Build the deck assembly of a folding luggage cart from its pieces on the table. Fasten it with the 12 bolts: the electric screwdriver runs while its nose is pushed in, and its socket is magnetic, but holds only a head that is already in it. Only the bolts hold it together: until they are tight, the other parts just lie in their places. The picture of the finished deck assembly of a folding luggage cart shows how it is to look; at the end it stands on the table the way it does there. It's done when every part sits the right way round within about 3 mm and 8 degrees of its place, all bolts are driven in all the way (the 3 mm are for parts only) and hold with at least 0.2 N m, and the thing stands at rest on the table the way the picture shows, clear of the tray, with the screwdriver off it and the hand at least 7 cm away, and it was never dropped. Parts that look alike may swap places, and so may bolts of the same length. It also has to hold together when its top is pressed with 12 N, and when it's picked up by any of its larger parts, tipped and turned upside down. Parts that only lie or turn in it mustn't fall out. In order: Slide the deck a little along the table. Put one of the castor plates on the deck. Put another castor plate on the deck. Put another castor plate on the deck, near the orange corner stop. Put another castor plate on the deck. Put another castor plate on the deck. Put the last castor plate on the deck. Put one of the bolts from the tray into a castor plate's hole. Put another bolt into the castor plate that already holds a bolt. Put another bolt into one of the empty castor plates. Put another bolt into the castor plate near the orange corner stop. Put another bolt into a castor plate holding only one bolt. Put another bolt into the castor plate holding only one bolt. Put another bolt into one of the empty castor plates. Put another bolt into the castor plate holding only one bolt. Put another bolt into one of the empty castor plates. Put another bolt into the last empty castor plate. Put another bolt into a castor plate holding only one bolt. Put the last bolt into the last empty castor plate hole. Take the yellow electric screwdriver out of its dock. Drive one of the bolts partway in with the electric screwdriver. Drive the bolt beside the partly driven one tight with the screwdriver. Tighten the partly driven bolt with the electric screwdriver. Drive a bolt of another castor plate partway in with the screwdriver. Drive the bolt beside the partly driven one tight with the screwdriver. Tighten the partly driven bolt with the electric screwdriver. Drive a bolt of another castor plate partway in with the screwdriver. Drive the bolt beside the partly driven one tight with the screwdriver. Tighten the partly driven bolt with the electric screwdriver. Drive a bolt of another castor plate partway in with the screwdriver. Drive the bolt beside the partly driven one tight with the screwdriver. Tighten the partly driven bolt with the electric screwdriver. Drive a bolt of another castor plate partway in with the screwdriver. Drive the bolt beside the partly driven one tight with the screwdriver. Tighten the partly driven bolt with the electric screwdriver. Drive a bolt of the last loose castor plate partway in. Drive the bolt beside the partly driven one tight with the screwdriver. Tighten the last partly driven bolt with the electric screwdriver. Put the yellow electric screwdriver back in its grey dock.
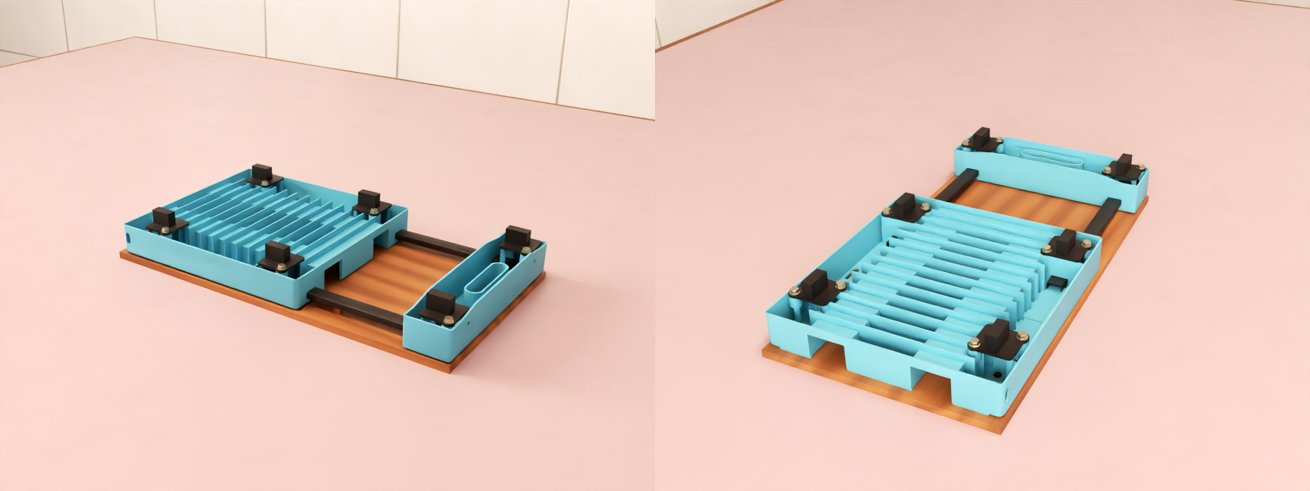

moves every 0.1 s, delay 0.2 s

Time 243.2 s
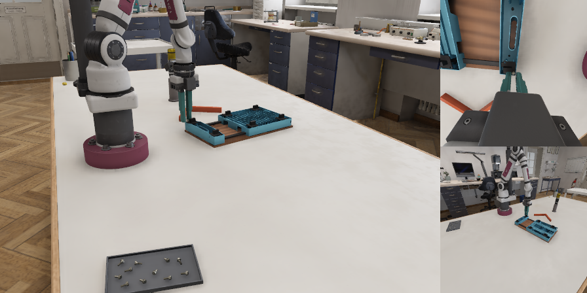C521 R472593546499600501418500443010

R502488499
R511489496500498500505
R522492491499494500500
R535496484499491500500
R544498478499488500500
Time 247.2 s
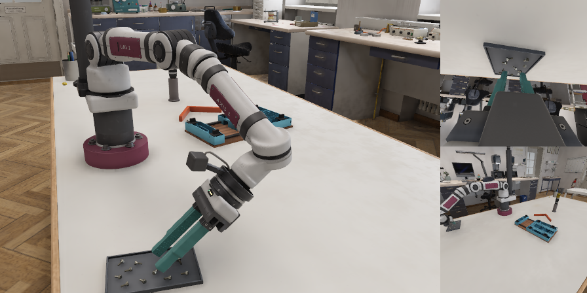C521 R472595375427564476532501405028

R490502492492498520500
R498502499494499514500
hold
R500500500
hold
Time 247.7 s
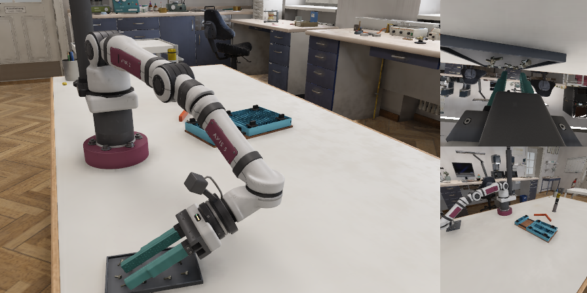C521 R463596369415541467536500407028

hold
hold
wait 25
R500500500500500499500
R501499500503500492500
R502497501507501483497
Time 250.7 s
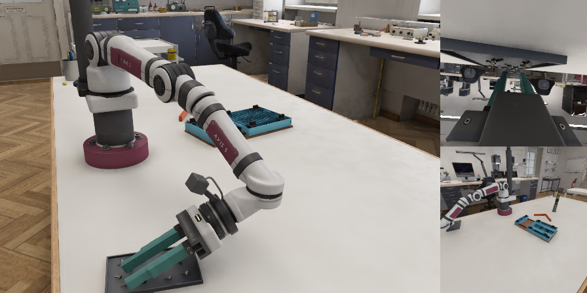C521 R463596369415540466537500407028

R503497505509507475507
R506497509510514470505
R509497511509519468500
R511498511506521468504
R512498510504523468500
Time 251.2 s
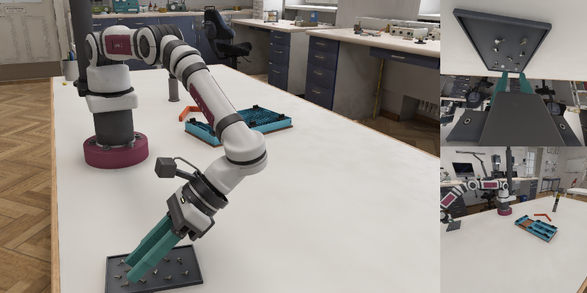C521 R464595371430568479528499404025

R513497510501524469497
R513496509498526471500
R513496509497528473500
R513497509495531478500
R512497508494533483500
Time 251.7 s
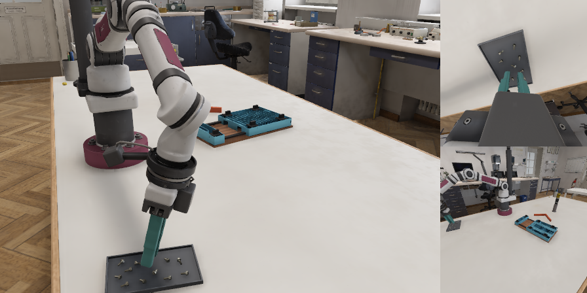C521 R471593377478598502481498402016

R510498508496533490500
R508499509499531496503
R507502508500526499500
R505504506500519500500
R502504503501510500495
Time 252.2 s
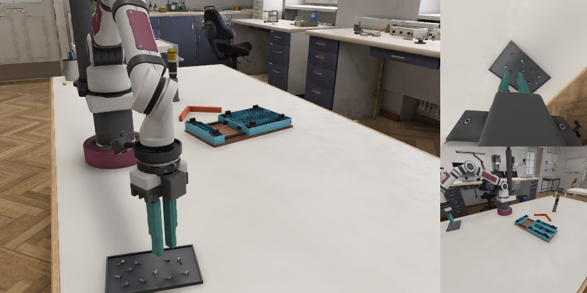C521 R477592381499600500431499428019

R501502501
hold
R500500500500500500500
hold
hold
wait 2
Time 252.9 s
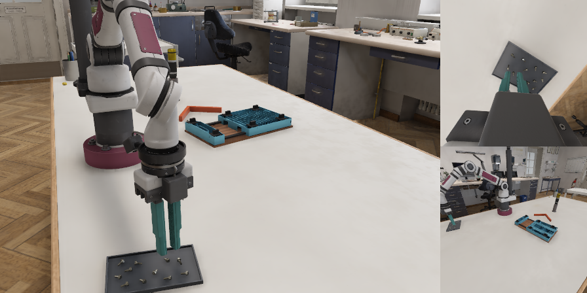C521 R478594383499600501422499438014

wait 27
R500501501
R498507503
R496513505500499500500
R496514505
R497512504
R498510501
R499507500
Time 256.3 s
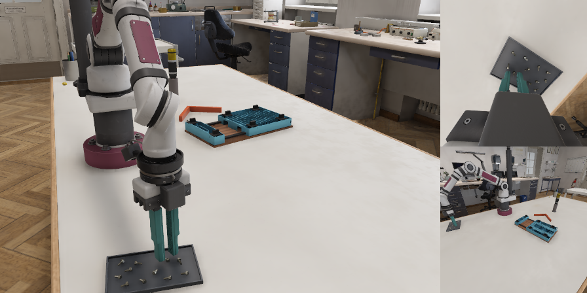C521 R477598384499600501422499437014

R500503500
R500501500500500500497
hold
hold
R501501500500500500497
hold
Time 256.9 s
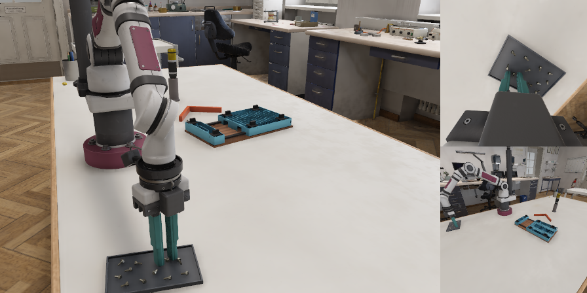C521 R476601385499600501422499437012

R500501500500500500497
R500501500
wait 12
R500499500
R500496500
R500493500500495500500
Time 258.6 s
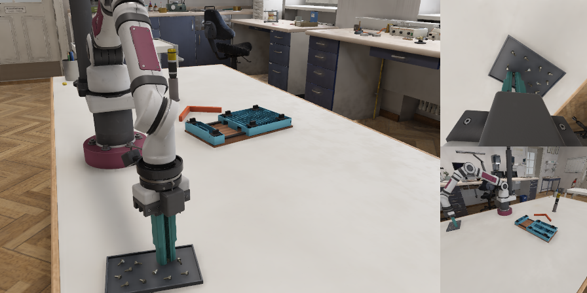C521 R476601385499600501422499437006

R499493500500486500500
R498495499500476500500
R498498499500466500500
R498500499500460500500
R498500498500458500500
